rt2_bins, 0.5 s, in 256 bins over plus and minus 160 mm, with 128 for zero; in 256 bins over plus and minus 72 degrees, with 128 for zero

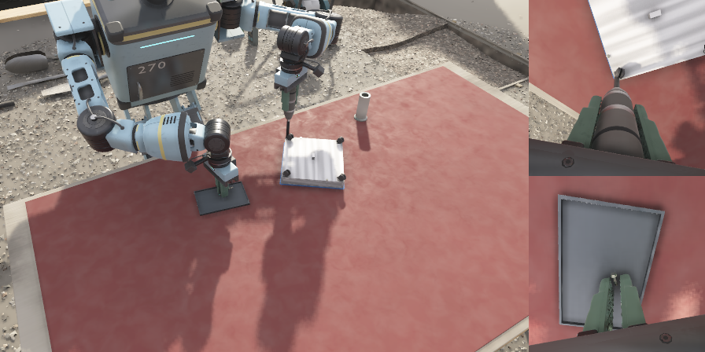R 552 -10 15, 0 0 -100, -98 -18 0, 10. L 438 280 164, 1 -1 -100, 43 -90 1, 36. Base. Camera 1362 -310 909, -63 34 -70, 47 88 1

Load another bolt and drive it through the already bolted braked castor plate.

0 128 129 128 128 128 128 255 128 128 128 128 128 128 253 128 128 128
